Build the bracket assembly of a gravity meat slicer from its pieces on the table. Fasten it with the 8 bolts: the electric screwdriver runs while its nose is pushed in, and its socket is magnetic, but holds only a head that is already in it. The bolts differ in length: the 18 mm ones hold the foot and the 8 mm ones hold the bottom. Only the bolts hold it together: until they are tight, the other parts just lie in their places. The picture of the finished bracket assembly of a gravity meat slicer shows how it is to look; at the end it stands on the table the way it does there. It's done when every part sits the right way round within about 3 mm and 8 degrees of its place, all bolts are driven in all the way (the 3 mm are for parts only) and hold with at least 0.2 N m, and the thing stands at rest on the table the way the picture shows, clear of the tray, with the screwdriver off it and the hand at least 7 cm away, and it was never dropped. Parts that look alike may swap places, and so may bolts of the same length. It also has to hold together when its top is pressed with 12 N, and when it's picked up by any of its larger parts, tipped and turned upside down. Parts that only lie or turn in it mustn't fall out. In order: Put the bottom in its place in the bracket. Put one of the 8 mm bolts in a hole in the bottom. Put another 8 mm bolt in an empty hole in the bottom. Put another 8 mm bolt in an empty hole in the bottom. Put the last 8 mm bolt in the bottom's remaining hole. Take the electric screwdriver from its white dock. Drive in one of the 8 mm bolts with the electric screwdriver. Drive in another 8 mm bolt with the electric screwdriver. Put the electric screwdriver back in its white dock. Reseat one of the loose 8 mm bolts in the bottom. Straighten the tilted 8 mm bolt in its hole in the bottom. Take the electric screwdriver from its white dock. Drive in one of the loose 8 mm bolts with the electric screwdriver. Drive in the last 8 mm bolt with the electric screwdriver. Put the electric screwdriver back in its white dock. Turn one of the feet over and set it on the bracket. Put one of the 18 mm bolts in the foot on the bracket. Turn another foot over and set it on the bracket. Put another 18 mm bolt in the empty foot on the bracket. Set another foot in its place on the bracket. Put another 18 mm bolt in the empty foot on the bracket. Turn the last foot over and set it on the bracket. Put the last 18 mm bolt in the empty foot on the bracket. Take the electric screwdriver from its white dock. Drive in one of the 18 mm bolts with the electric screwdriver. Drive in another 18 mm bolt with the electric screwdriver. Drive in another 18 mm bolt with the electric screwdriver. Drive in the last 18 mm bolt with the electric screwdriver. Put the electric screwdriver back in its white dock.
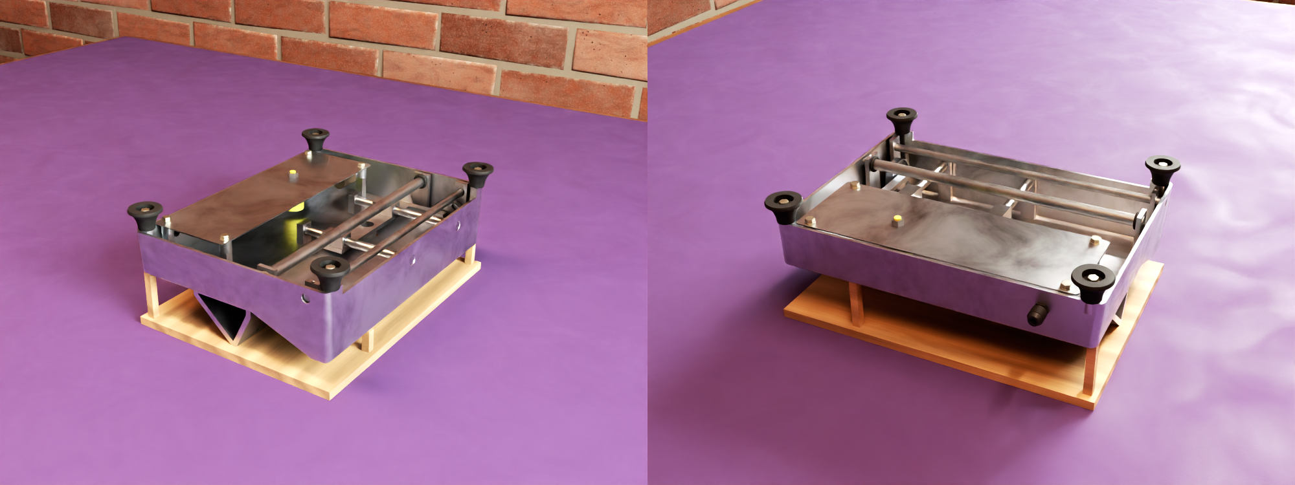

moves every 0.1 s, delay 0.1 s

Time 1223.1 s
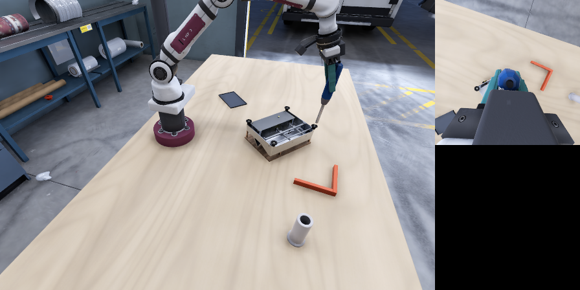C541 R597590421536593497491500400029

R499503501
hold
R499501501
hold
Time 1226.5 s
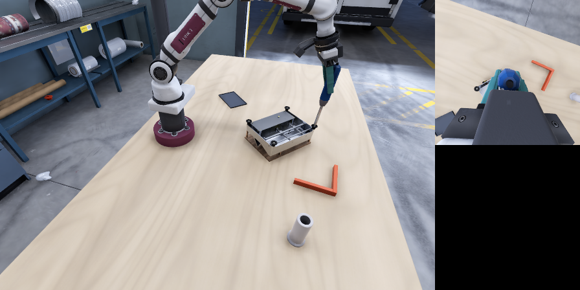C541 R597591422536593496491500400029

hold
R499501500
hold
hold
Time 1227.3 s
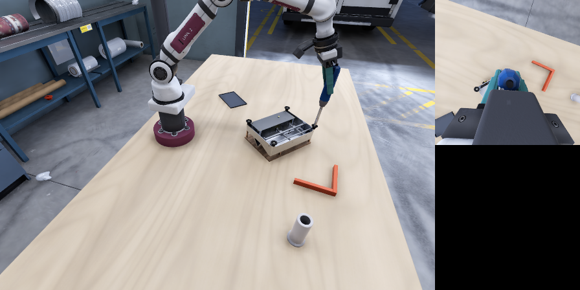C541 R597592422536593497491500400029

hold
R500500500
hold
hold
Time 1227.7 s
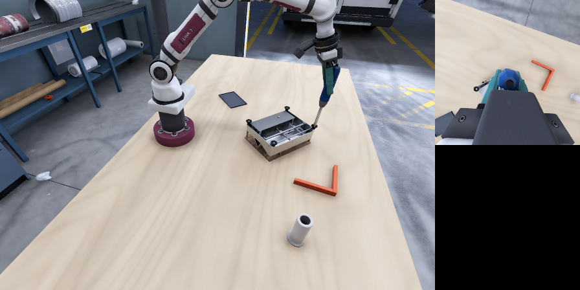C541 R597592422536593496491499400029

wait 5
R500500500
R500501500
hold
hold
hold
hold
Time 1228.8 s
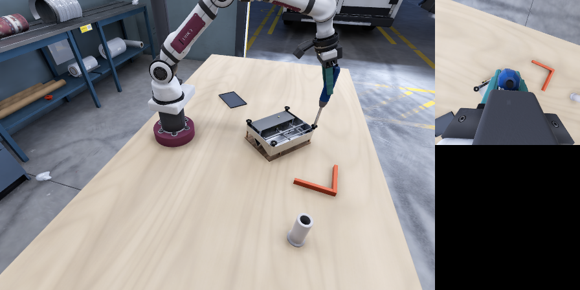C541 R597592422536593496491499400029

R500500500
hold
hold
hold
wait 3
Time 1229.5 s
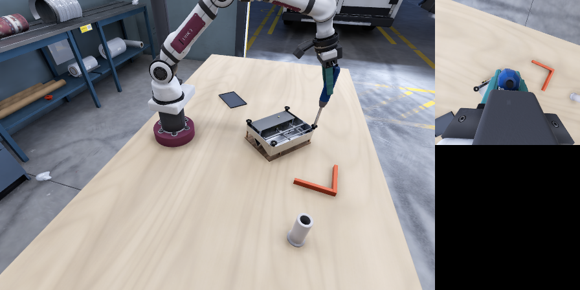C541 R597592422536593496491499400029

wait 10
R500500500
hold
hold
hold
R500500500
hold
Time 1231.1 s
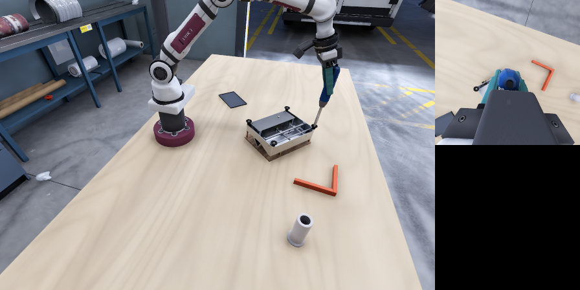C541 R597592422536593496491499400029

hold
hold
R500500500
hold
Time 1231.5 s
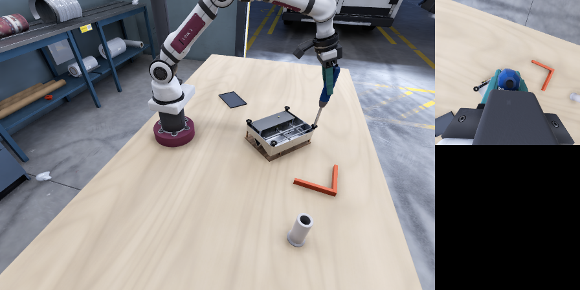C541 R597592422536593496491499400029

hold
hold
hold
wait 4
R500502500
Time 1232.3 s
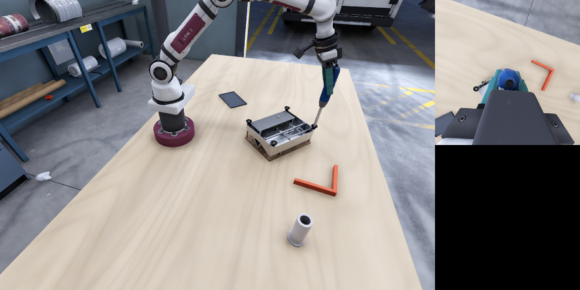C541 R597592422536593496491499400029

R500504500
hold
R500504500
R500505500
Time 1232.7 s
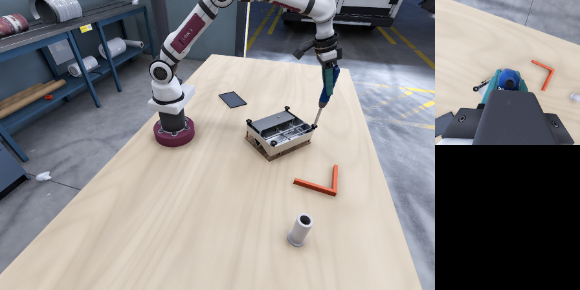C541 R597593422536593496491499400029

hold
hold
R500505500
hold
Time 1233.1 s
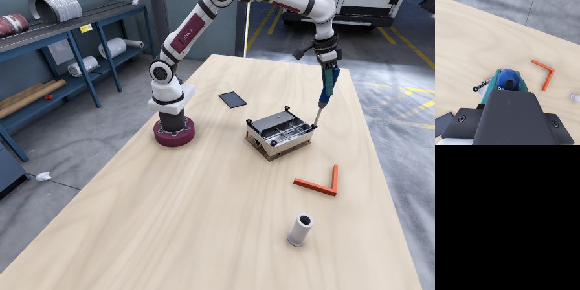C541 R597593421536593496491499400029

hold
hold
hold
hold
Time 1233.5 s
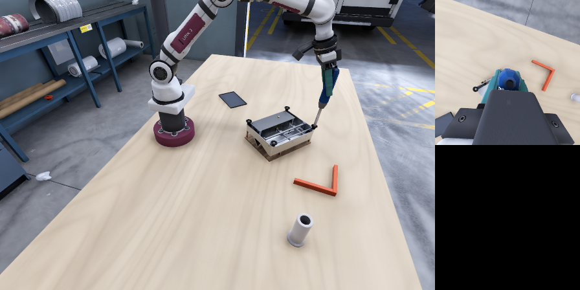C541 R597593421536593496491499400029

hold
hold
hold
hold
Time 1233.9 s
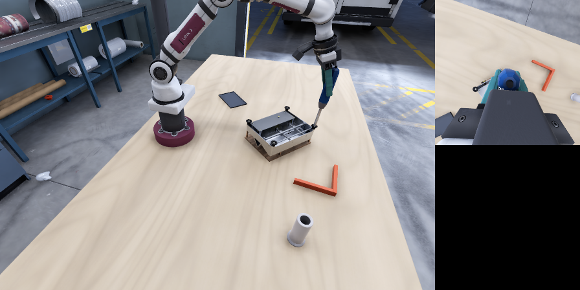C541 R597593421536593496491499400029

hold
hold
hold
hold
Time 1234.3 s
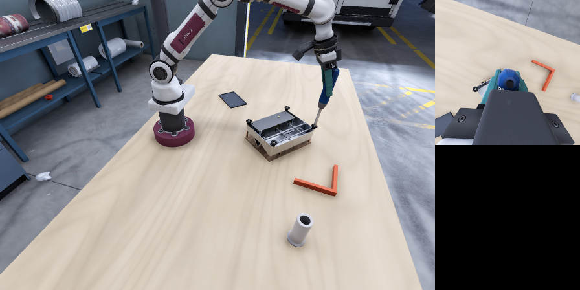C541 R597593421536593496491499400029

R500504501
hold
R500504500
hold
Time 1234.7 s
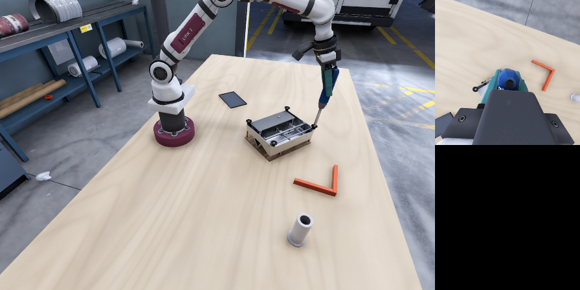C541 R597594422536593496491499400029

R500504500
hold
hold
R500504500
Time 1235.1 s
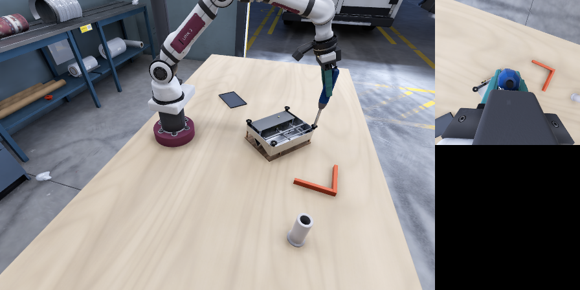C541 R597594422536593496491499400029

hold
hold
R500504500
hold
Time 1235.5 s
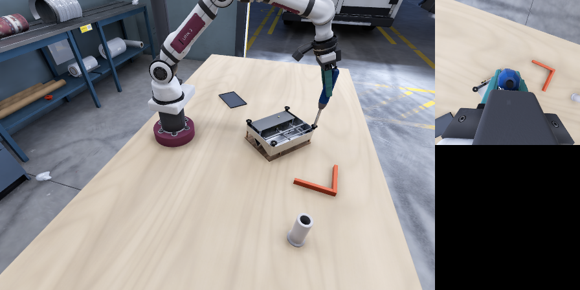C541 R597594421536593496491499400029

hold
R500504501
hold
hold
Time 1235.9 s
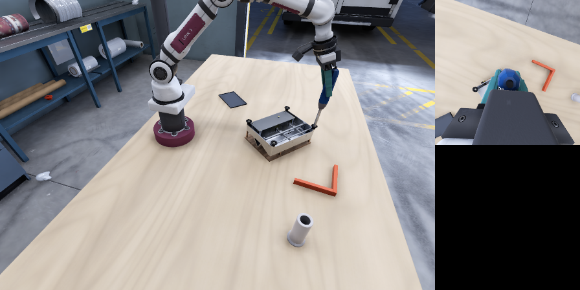C541 R597594422536593496491499400029

R500504500
hold
hold
R500505500
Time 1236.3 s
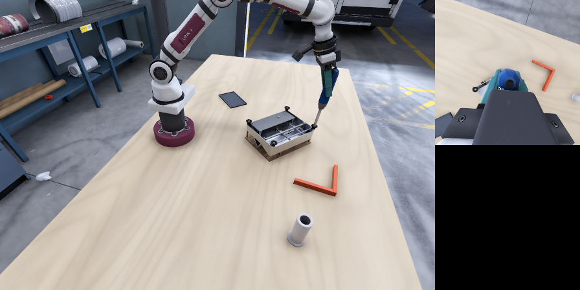C541 R597594422536593496491499400029

hold
R500504500
hold
hold
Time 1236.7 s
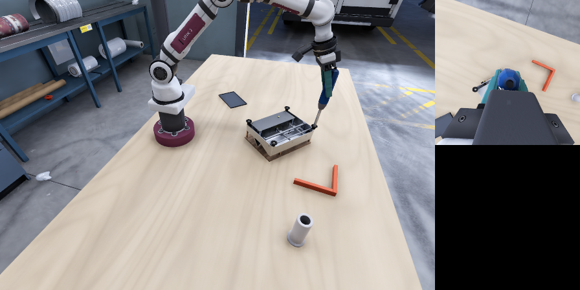C541 R597594421536593496491499400029

hold
hold
hold
R501505501
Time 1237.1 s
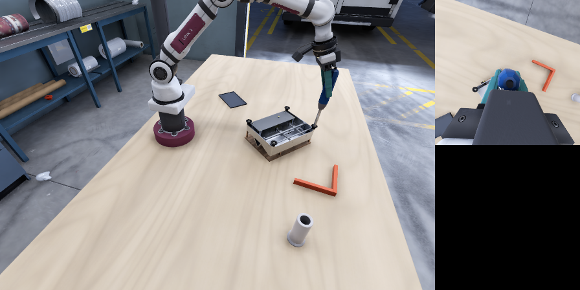C541 R597594421536593496491499400029

hold
R500504500
hold
hold
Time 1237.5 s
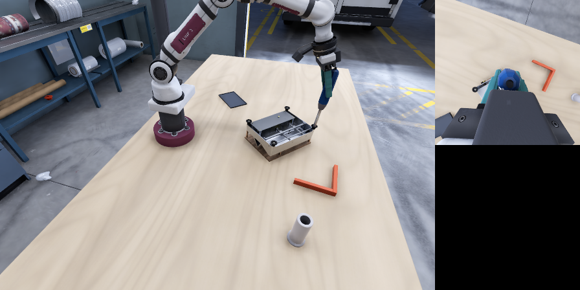C541 R597595421536593496491499400029

hold
hold
hold
hold
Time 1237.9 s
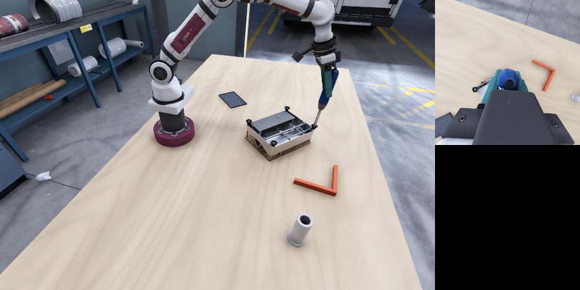C541 R597595421536593496491499400029

hold
hold
hold
hold
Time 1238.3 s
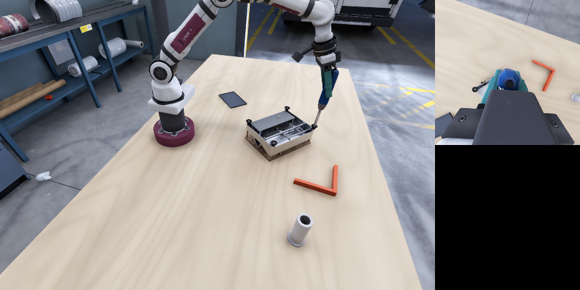C541 R597595421536593496491499400029

R500505501
hold
hold
R501504500
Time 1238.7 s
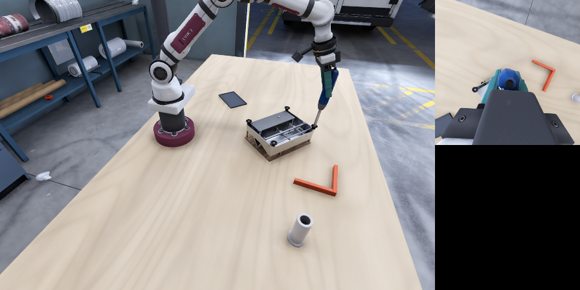C541 R597595422536593496491499400029

hold
hold
hold
hold
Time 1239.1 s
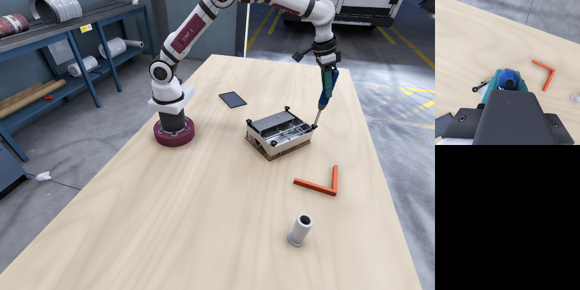C541 R597595421536593496491499400029

R500503501500499500500
R500500501500497500500
R500497500500496500500
R500493500501497500500
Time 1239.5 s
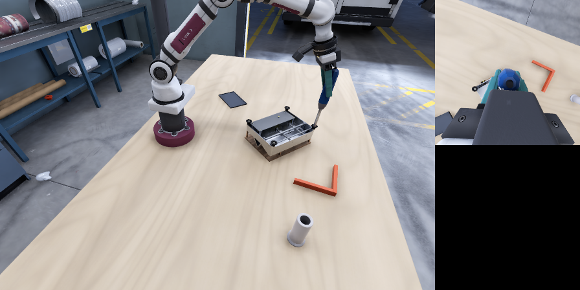C541 R597594422536593497494499400029

R500492500
R500492500
hold
hold
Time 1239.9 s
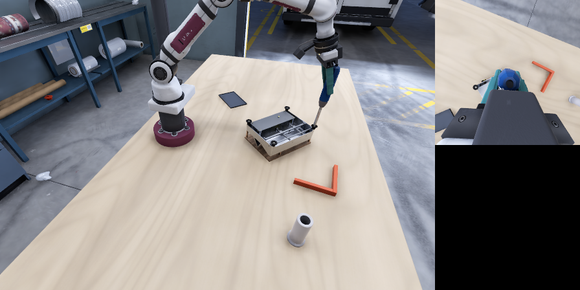C541 R597592422536593498495500400029

hold
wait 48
R500496500
R500489500
R498485494500501500500
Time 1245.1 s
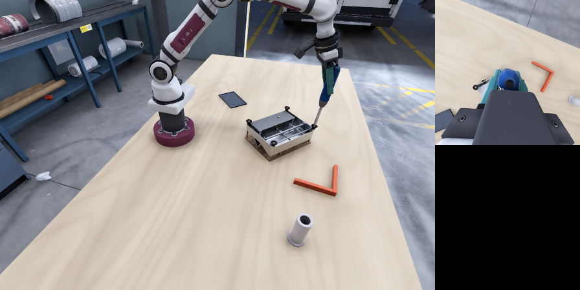C541 R597591422536593498495500400029

R493487483500503500500
R487490470500505500500
R481494458500507500500
R477497450500508500500
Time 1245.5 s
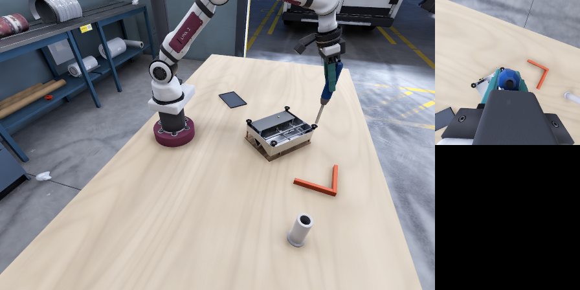C541 R594586415536593497491500400029

R477499446500508500500
R478499446499508500500
R480499446499508501500
R481499447499508501500
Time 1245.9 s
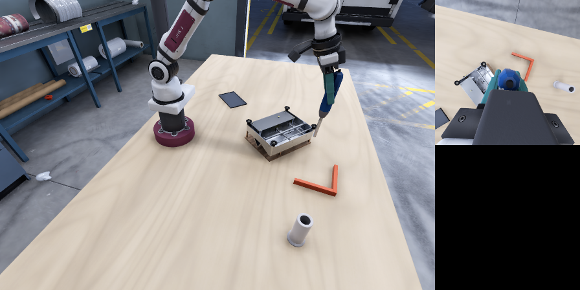C541 R585586393536593493480500402029

R480500446500509500500
R479500445500509500500
R480499444499508500500
R481499444499508500500
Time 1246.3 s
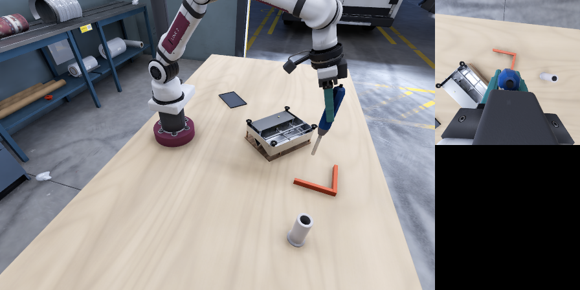C541 R577586370534593490469501405029

R480499446499508500500
R478500447499509500500
R479500448499509500500
R480499448499508500500
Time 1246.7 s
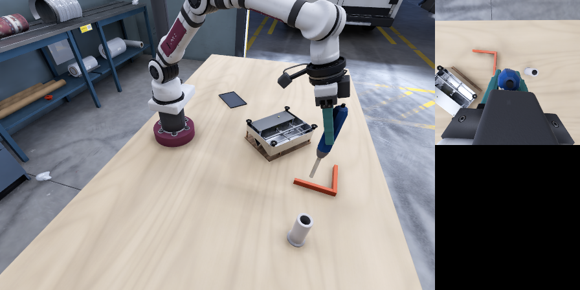C541 R567586345532593485456501410029

R480498446499508500500
R481501451499508500500
R485506462500506500500
R490510475499504500500
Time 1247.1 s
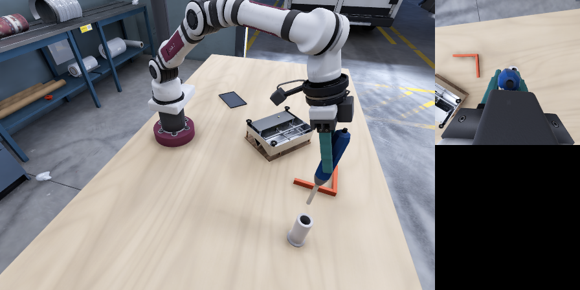C541 R559586326530594482448501415029

R495511487
R499511496
R500509500
R500506501
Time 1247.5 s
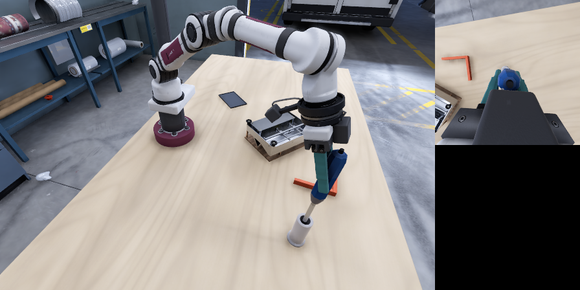C541 R557591319530593480445500417029

R500503500
R500503500
R500502501
R500501501
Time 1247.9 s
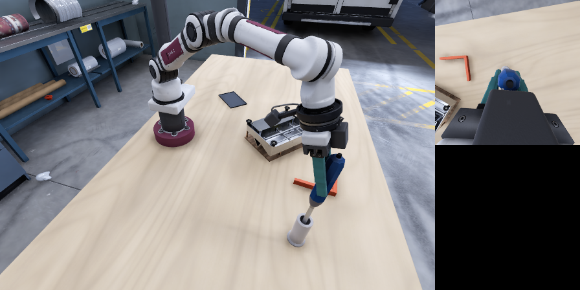C541 R557593319530593480445500417029

hold
hold
hold
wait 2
R500501500
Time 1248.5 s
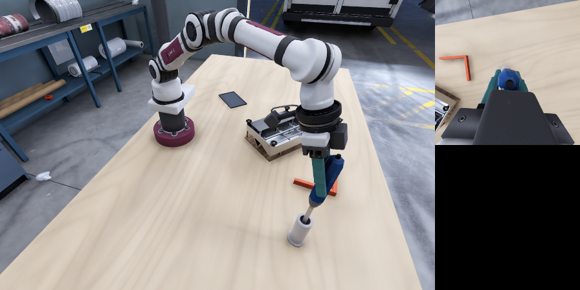C541 R557594320530593480445500417029

R500504500
R500507500
R500507500
R500507500
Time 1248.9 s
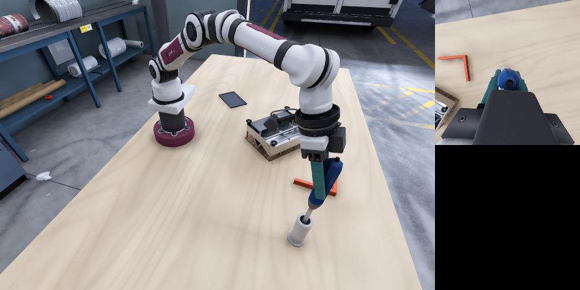C541 R557596320530593480445500417029

R500507500
R500507500
R499508500
R499510500
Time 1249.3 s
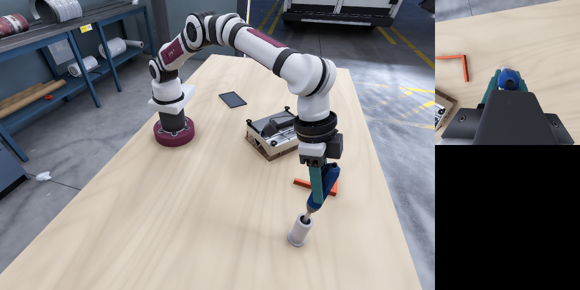C541 R557600320530593480445500417029

R500511500
R500512501
R500513501
R500514500
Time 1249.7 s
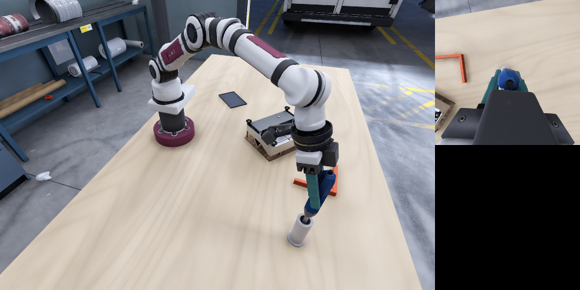C541 R557605320530593480445500417029

R500513500
R500512500
R499510500
R499507500
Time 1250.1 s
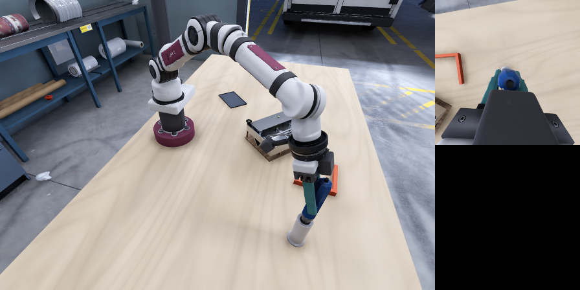C541 R557611320530593480445500417029

R500504500
R500503500
R500502500
hold
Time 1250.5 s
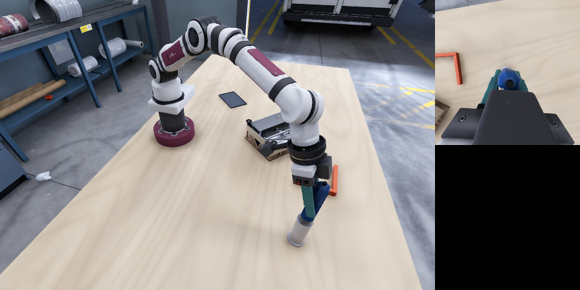C541 R557613320530593480445500417029

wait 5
R500500500
R500501500
hold
hold
R499501500
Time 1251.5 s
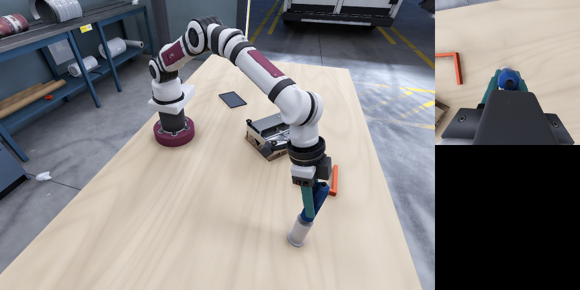C541 R557613320530593480445500417029

hold
hold
R500500499
hold
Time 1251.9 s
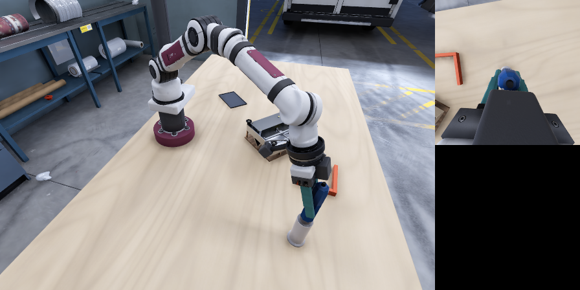C541 R557614320530593480445500417029

hold
R499500500
hold
hold
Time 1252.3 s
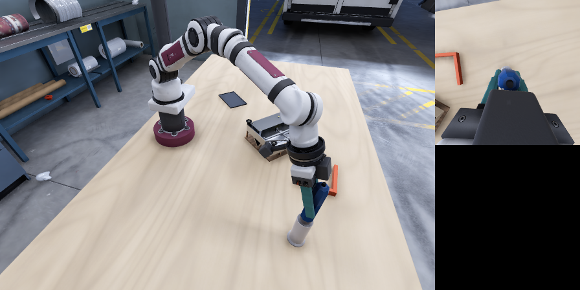C541 R557614320530593480445500417029

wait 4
R500501499500500501521
hold
hold
hold
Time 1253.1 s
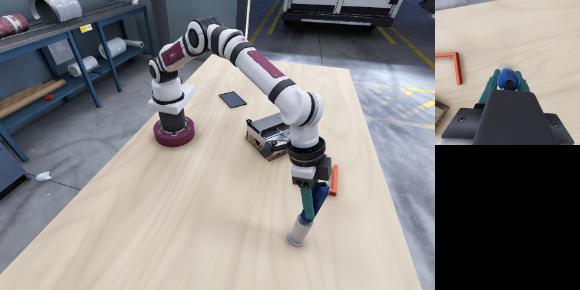C541 R557614320530593480445500417049

R500500501
hold
R500498501500500500508
R499494501
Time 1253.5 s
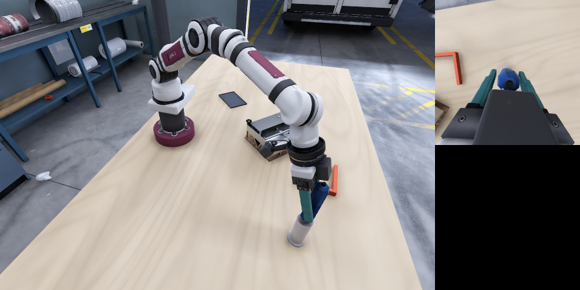C541 R557614320530593480445500417057

R497488502
R495482503
R491474505
R488466507
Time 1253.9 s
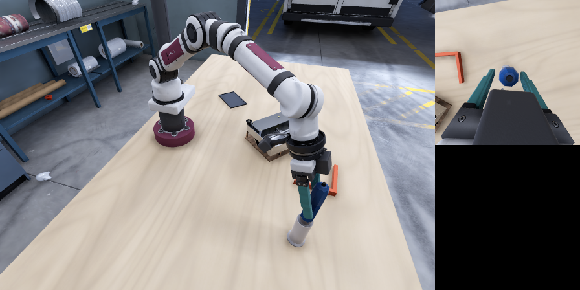C541 R556609321530593480445500417058

R486460508
R486457508
R489462506
R494473504
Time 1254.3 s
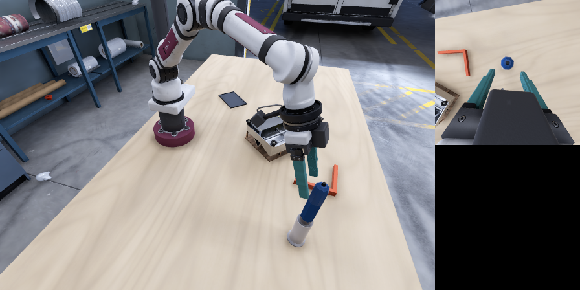C541 R550591324530593480445500417058

R499484503
R501489501
R500492500
R500494500
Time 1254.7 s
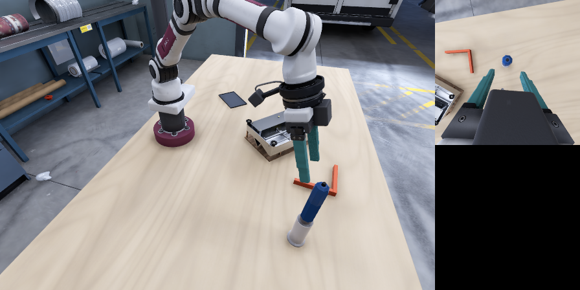C541 R549585325530593480445500417058

R499496501
R500497500
R500497500
R500499500
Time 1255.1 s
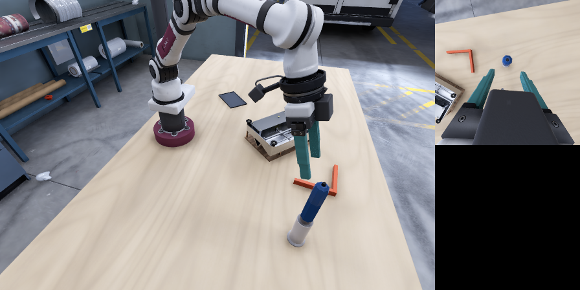C541 R549583325530593480445500417058

hold
hold
hold
hold
